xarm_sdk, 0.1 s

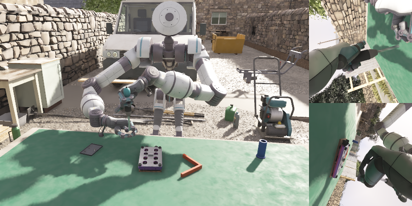R 843 -141 126, 81 57 -16, -56 82 13, 0, tips 24 50 133, 28 65 135, 8 55 82. L 909 -132 307, 90 19 -39, -21 98 0, 0, tips 83 -119 98, 31 -42 95, 8 -40 77. Base. Camera 1922 125 689, -94 -12 -33, -13 99 0
right.set_servo_cartesian([842.8, -141.0, 125.6, 142.0, 78.1, 176.7])
right.set_gripper_position(0)
right.move_thumb(24.1, 49.8, 133.2)
right.move_index(27.9, 64.9, 135.3)
right.move_middle(8.5, 54.7, 82.0)
left.set_servo_cartesian([909.1, -131.6, 307.5, 179.5, 67.0, -168.4])
left.set_gripper_position(0)
left.move_thumb(83.3, -118.8, 97.8)
left.move_index(30.6, -42.4, 95.2)
left.move_middle(8.3, -40.1, 76.7)
base.move(0.0, 0.0, 0.0)

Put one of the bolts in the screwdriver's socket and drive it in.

right.set_servo_cartesian([842.7, -136.5, 126.8, 142.9, 78.8, 177.5])
right.move_thumb(25.0, 52.9, 131.3)
right.move_index(28.7, 62.5, 134.4)
right.move_middle(8.5, 54.8, 81.9)
left.set_servo_cartesian([907.6, -132.3, 307.5, 179.6, 66.6, -168.3])
left.move_thumb(82.9, -118.3, 97.8)
left.move_index(30.7, -42.8, 88.9)
left.move_middle(7.2, -45.2, 71.0)
base.move(0.1, 0.0, 0.0)
